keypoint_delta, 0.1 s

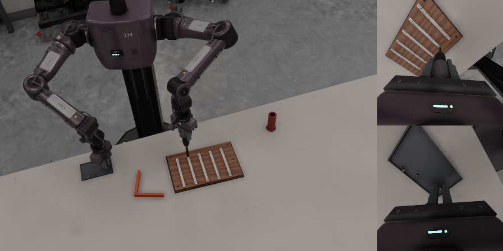R -495 1541 1146, 2 100 -1, 38 0 92, 10. L -112 1396 1177, 0 100 -1, -78 0 62, 31. Base. Camera 2324, -5 75 66, 100 7 0

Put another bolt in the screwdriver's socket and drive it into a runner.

R500505500498499496501499504 L500500499524499482475500521 B500500500
